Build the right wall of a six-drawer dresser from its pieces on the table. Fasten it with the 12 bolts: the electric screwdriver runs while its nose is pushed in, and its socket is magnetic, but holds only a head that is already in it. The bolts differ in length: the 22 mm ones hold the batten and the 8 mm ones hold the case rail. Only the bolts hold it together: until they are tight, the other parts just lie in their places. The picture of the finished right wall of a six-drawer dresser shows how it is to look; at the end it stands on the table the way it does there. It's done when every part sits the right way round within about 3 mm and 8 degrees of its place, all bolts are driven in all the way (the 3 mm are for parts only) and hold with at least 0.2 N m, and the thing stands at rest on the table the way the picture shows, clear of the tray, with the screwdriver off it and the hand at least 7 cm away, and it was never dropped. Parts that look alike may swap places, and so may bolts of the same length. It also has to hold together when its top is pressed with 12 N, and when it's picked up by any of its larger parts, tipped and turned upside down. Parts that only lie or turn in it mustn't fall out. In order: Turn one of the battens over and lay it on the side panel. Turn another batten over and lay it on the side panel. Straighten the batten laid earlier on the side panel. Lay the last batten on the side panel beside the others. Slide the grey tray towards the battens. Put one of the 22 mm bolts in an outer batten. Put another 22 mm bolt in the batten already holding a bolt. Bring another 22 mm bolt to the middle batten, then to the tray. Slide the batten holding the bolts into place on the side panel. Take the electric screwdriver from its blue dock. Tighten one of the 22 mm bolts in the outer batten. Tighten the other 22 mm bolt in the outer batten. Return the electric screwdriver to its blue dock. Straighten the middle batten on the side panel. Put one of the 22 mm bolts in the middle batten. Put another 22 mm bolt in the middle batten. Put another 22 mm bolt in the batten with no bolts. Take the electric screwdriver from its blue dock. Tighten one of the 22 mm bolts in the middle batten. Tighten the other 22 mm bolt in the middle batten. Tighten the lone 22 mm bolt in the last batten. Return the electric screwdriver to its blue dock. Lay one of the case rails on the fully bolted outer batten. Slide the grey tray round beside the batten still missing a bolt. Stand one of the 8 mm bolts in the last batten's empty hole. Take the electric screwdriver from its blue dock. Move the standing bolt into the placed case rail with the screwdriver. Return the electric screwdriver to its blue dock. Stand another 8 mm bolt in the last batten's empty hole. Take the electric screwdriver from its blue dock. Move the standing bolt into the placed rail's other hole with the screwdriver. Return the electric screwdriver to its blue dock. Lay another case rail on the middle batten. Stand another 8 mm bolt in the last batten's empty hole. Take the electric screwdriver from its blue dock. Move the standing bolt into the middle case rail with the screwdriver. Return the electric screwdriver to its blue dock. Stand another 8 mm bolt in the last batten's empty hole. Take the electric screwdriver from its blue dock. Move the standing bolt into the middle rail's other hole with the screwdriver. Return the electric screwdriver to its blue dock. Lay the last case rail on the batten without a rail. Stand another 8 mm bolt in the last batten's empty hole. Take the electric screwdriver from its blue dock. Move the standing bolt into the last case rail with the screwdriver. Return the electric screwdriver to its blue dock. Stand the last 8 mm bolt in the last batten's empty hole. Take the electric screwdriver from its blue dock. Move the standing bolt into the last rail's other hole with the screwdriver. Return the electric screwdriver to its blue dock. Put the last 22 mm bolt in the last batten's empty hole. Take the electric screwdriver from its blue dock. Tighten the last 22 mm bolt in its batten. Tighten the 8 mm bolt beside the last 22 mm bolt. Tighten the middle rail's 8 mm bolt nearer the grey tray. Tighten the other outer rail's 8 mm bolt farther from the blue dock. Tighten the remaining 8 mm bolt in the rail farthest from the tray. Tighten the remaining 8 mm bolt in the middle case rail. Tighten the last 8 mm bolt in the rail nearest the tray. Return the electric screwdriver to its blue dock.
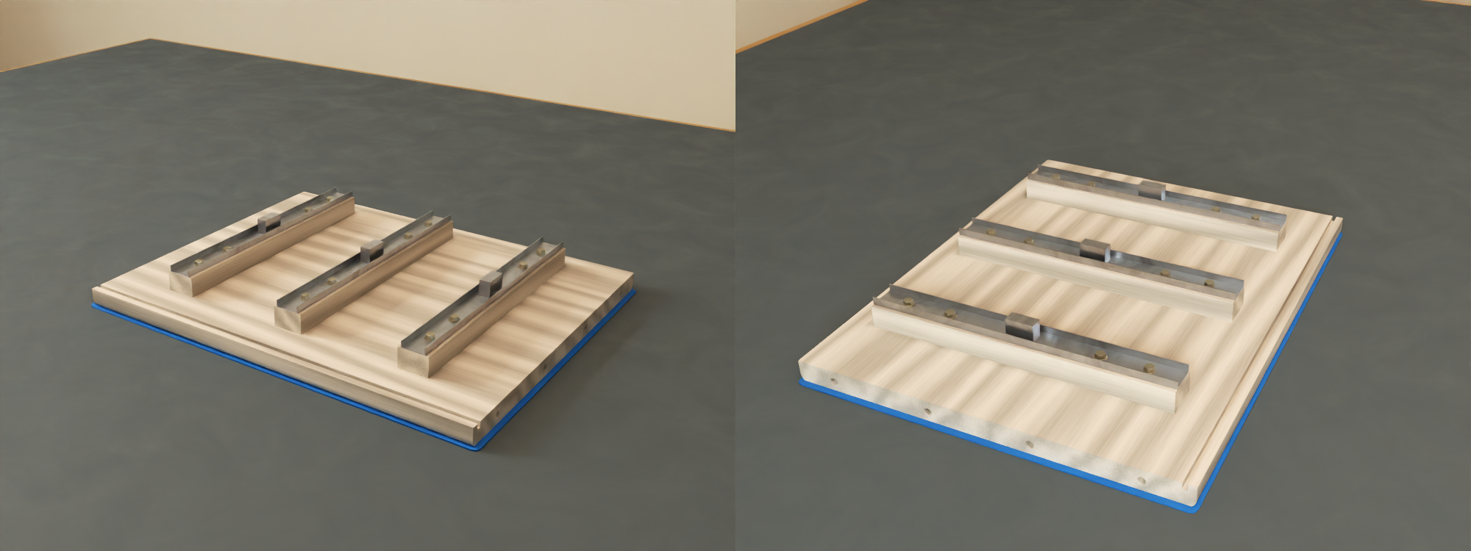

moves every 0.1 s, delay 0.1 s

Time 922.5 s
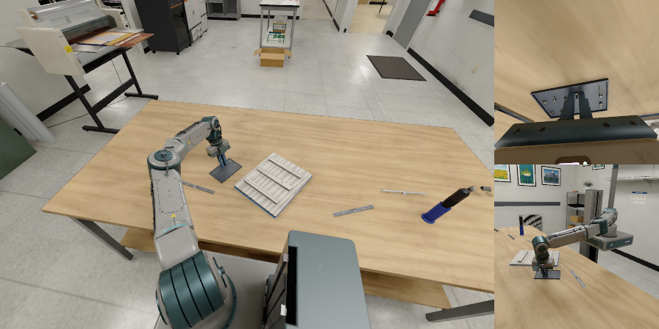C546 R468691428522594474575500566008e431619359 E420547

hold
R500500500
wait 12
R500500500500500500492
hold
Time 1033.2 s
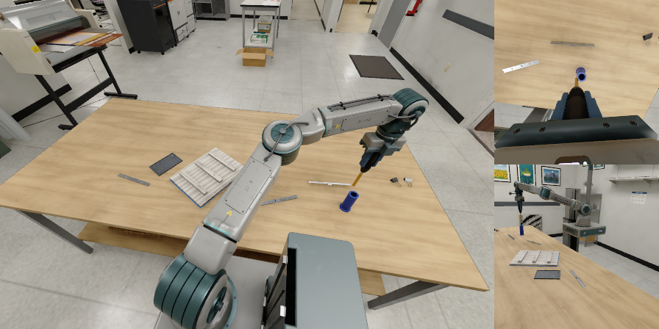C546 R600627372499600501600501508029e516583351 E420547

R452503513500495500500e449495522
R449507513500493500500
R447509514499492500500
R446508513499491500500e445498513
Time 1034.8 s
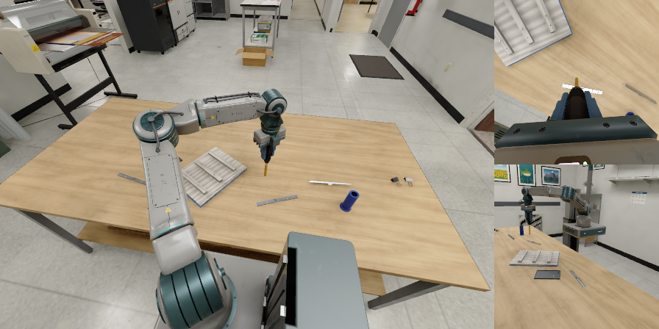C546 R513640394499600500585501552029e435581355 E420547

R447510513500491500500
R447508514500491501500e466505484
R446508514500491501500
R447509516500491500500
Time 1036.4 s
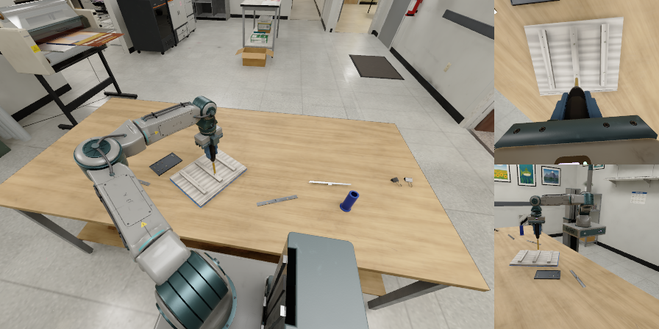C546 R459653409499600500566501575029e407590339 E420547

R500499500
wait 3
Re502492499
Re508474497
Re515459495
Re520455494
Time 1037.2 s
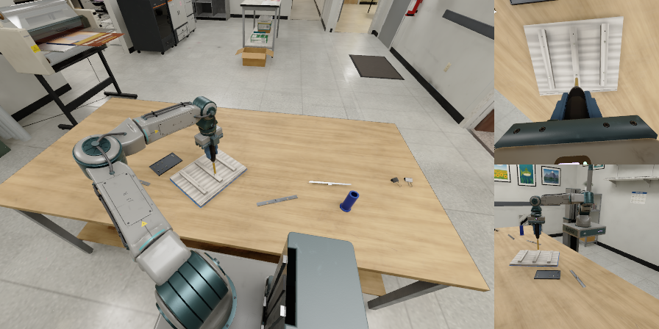C546 R459653408499600499566501575029e410581338 E420547

Re523457495
Re526460496
Re528462496
Re530466497
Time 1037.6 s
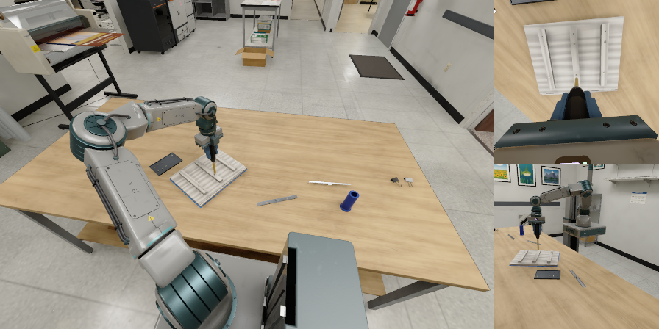C546 R459653408499600499566501575029e417568336 E420547

Re531470498
Re531473498
Re532476499
Re532479499
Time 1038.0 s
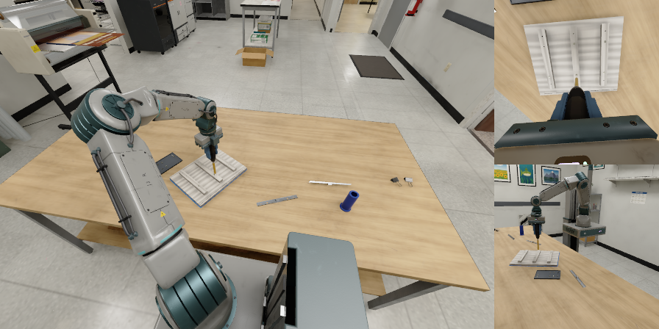C546 R459653408499600499566501576029e429556336 E420547

Re532482500
Re531485500
Re530487500
hold
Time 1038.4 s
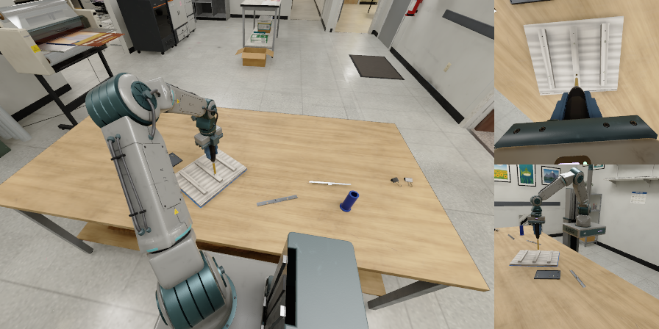C546 R459653408499600499565501576029e445548336 E420547

Re509496500
hold
hold
hold
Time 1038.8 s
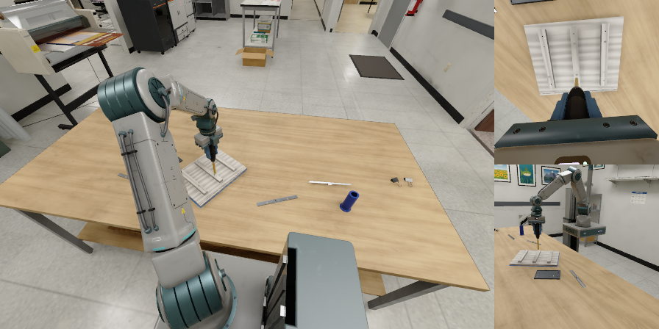C546 R459653408499600499565501576029e447547336 E420547

hold
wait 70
R499500501
R498502502
R497503502
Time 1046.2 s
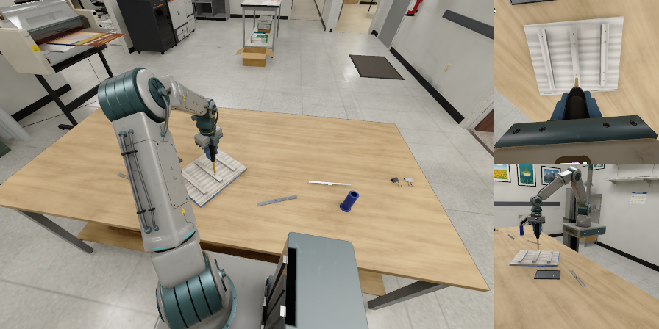C546 R459653409499600499565501576029e447547336 E420547

R497503502
R497503502
R497503502
R498502502
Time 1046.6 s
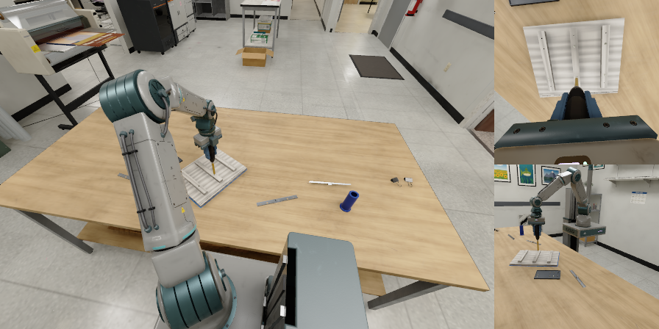C546 R458655410499600499566501576029e446549337 E420547

R499501501
hold
R500500499
R500500500
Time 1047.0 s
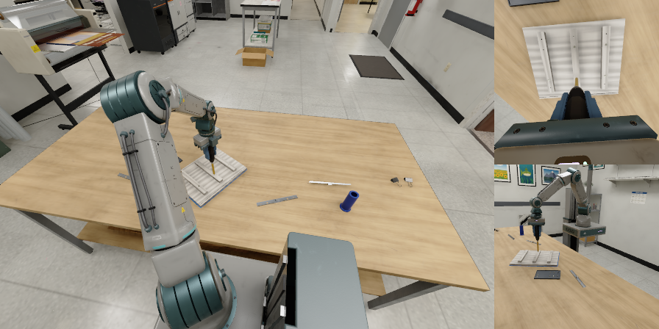C546 R457656410499600499565501576029e446549338 E420547

R500501500
hold
R500499500
hold
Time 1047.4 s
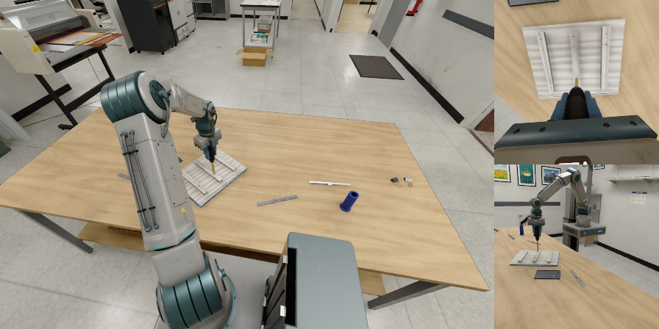C546 R457656410499600499565501576029e446549338 E420547

hold
hold
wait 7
R500499499
hold
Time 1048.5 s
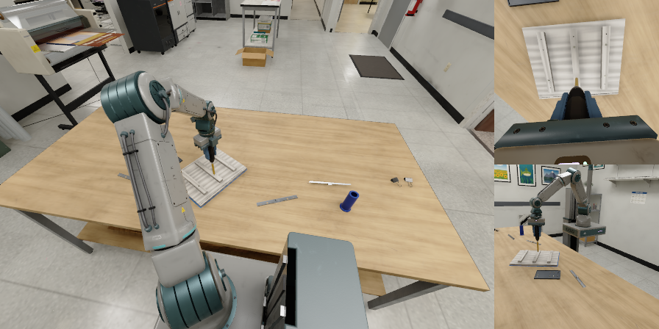C546 R457656410499600499565501576029e446549338 E420547

hold
hold
hold
hold
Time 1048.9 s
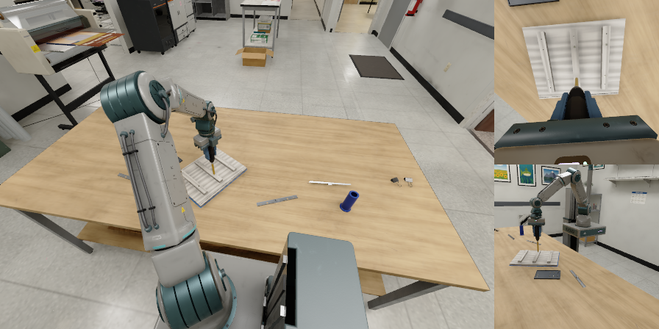C546 R457656410499600499565501576029e446549338 E420547

hold
hold
R500499500500498500500
R499499500500491500500
R500500500500485500500
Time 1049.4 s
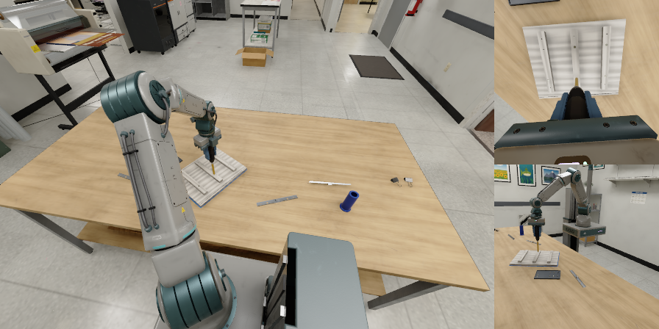C546 R457656410499600499562501579029e446549338 E420547

R501500499500482500500
R501500499500481500500
R499500500500481500500
R499500500500482500500
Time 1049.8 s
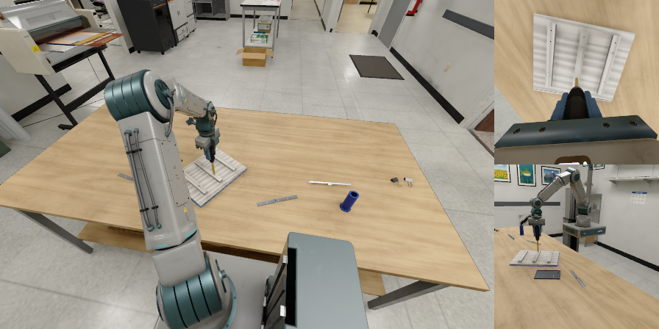C546 R457656410499600499539501592029e448548338 E420547

R500500500500482500500
R501500499500481500500
R500500500500481500500
R500500501500482500500
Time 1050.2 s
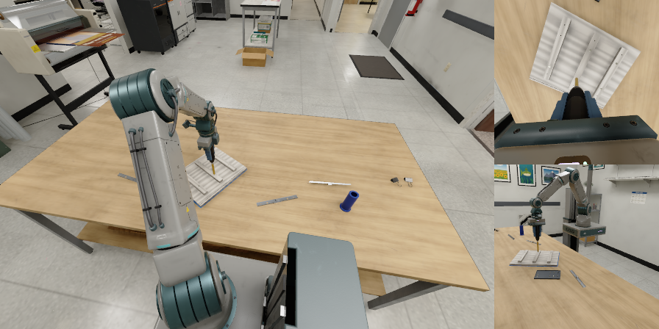C546 R457656410499600499514501599029e451548338 E420547

R501500501500482500500
R501500500500482500500
R500499500500482500500
R499499500500481500500
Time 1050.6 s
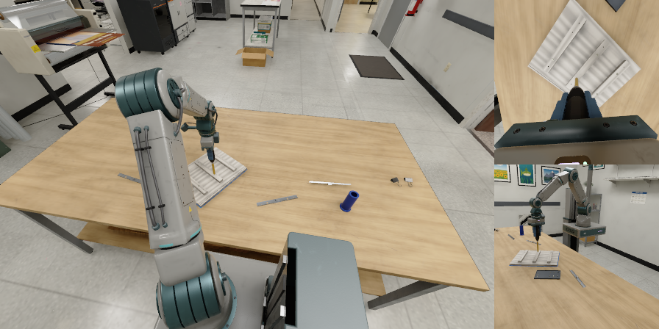C546 R458656411499600499489501599029e453547338 E420547

R499500500500481500500
R500500500500484500500
hold
R500500500500497500500
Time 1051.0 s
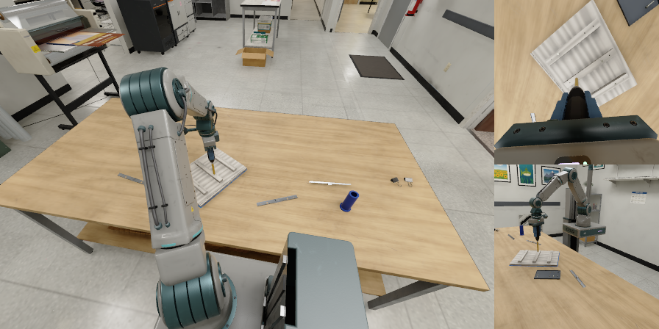C546 R457656411500600499468501595029e455547339 E420547

hold
hold
Re487503499
hold
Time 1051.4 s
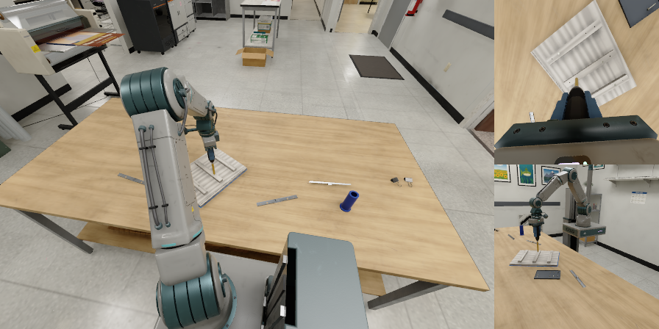C546 R457656411499600499467501595029e453547338 E420547

hold
hold
hold
hold
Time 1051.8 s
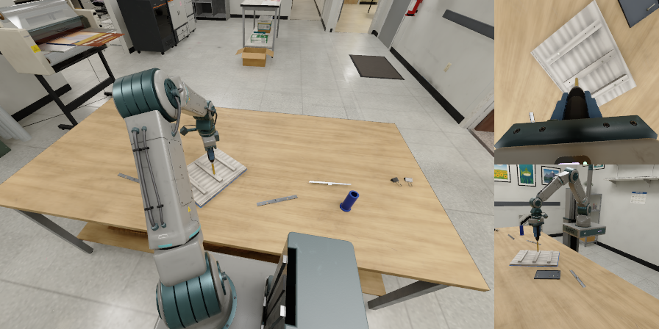C546 R457656411499600499467501595029e451548338 E420547

hold
hold
hold
hold
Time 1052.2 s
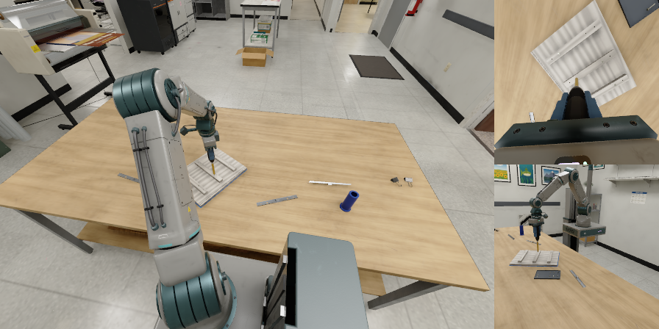C546 R457656411499600499467501595029e452548338 E420547

R499499500500496500500
R499499499500489500500
R499500500500484500500
R501500501500482500500
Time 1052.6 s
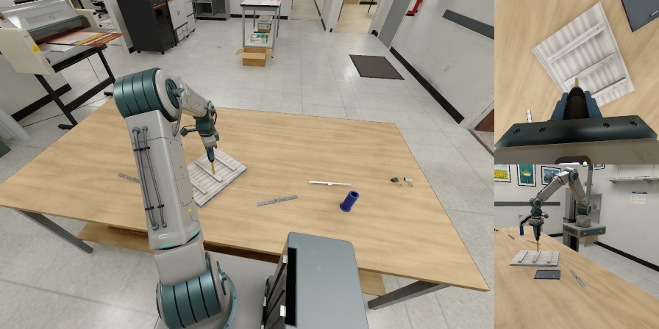C546 R457656411500600499456501590029e453547338 E420547

R500499502500482500500
R499499500500482500500
R499499499500481500500
R500499500500481500500
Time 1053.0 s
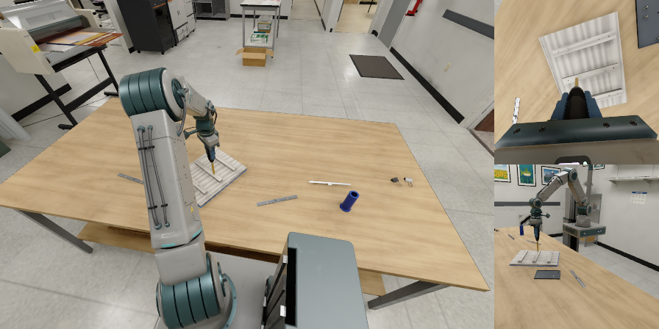C546 R457656411500600499434501575029e455547339 E420547

R501499501500482500500
R500500499500482500500
R499500498500481500500
R501500500500481500500
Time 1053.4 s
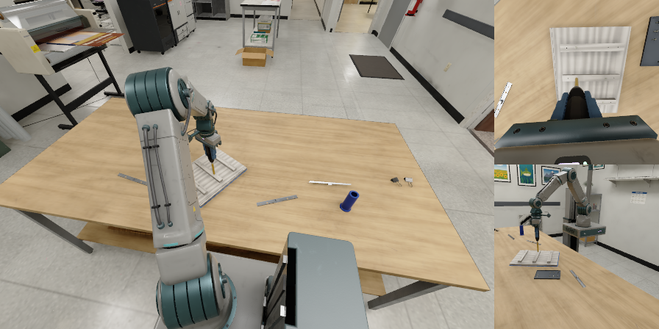C546 R457656411500600499417501555029e457547339 E420547

R501500501500482500500
R500500500500482501500
R499500499500482500500
R499500499500482500500
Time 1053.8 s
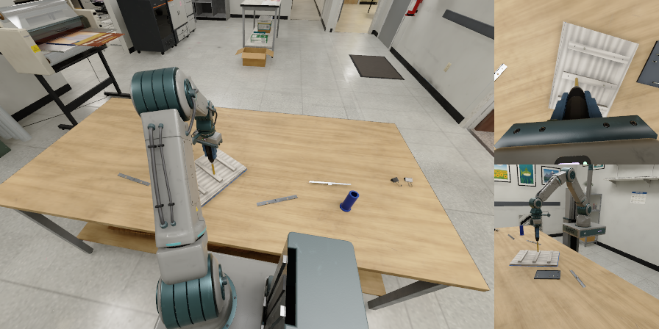C546 R457657411500600499405500532029e459547339 E420547

R499500500500486500500
R500500500500492500500
hold
hold
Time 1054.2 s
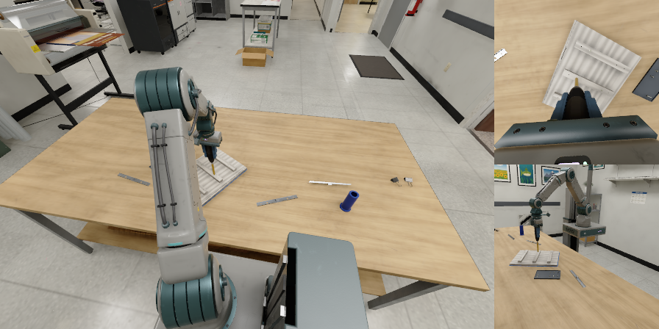C546 R457657411500600499402501519029e460547339 E420547

hold
Re490501500
hold
hold
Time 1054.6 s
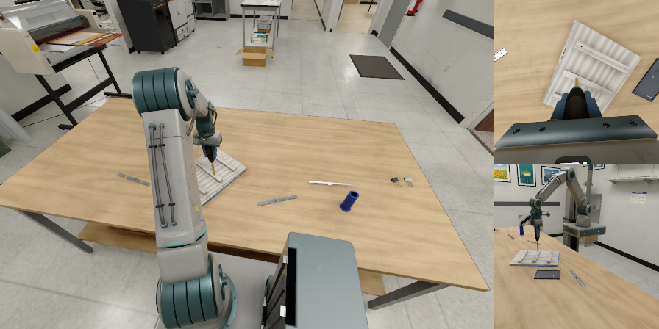C546 R457657411500600499402500519029e459547339 E420547

hold
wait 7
R500501500
R500503500
R500504500500501500500
